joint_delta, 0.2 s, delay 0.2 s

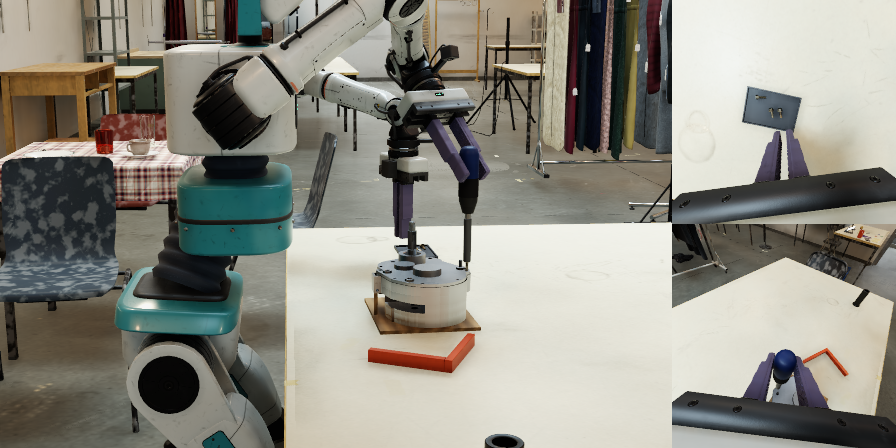R joints 128 -7 -115 93 -76 101 146, 441 -71 256, 36 -61 -71, -86 -50 0, 34. L joints 96 76 -108 118 -95 78 67, 372 352 58, 0 0 -100, 41 -91 0, 10. Torso joints 314. Base. Camera 140 -1693 519, 4 98 -21, 100 -4 -1

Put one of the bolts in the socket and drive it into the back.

R499501499500501500498490 L500499500499501501500501 B500500500
